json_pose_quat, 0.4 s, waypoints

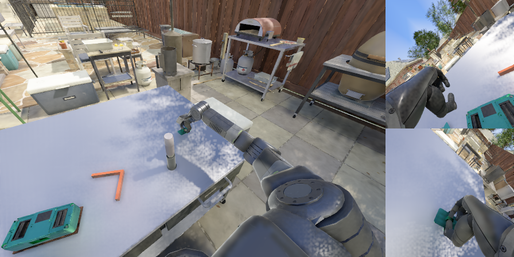R 592 -394 42, 0 0 -100, 100 0 0, 0, tips 17 35 106, 19 54 108, 7 44 67, -10 41 60, -22 41 55. L 508 262 187, 47 1 -88, -86 21 -46, 7, tips 17 -31 107, 18 -64 108, 7 -43 74, -10 -40 66, -22 -39 59. Base. Head -37 39. Camera 91 -52 604, 58 -47 -67, -60 -80 4
{"right": {"position": [0.592, -0.394, 0.042], "rotation": [0.001, -0.706, -0.708, -0.002], "gripper": 0.000, "thumb": [0.017, 0.035, 0.106], "index": [0.019, 0.054, 0.108], "middle": [0.007, 0.044, 0.067], "ring": [-0.010, 0.041, 0.060], "little": [-0.022, 0.041, 0.055]}, "left": {"position": [0.508, 0.262, 0.187], "rotation": [0.190, -0.611, 0.753, -0.150], "gripper": 0.007, "thumb": [0.017, -0.031, 0.107], "index": [0.018, -0.064, 0.108], "middle": [0.007, -0.043, 0.074], "ring": [-0.010, -0.040, 0.066], "little": [-0.022, -0.039, 0.059]}, "base": [0.000, 0.000, 0.000], "head": [-0.645, 0.682]}

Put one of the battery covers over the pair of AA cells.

{"right": {"position": [0.575, -0.340, 0.170], "rotation": [0.003, -0.649, -0.761, -0.002], "thumb": [0.017, 0.037, 0.105], "index": [0.019, 0.051, 0.107], "little": [-0.021, 0.041, 0.055]}, "left": {"position": [0.508, 0.264, 0.186], "rotation": [0.191, -0.611, 0.753, -0.151], "gripper": 0.008, "thumb": [0.017, -0.031, 0.106], "middle": [0.007, -0.043, 0.075], "ring": [-0.010, -0.040, 0.065], "little": [-0.021, -0.039, 0.059]}}
